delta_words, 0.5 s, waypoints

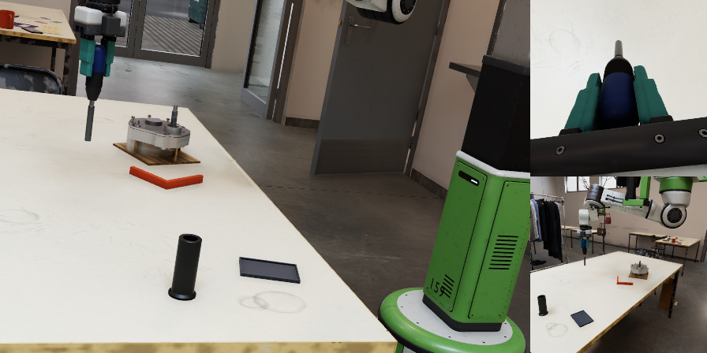R -309 258 1513, 0 100 -1, 67 0 74, 34. Base. Camera 553, 5 27 96, 99 -17 0

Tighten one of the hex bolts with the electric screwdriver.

R right 33 up 20 away 201 cw 12 close 34
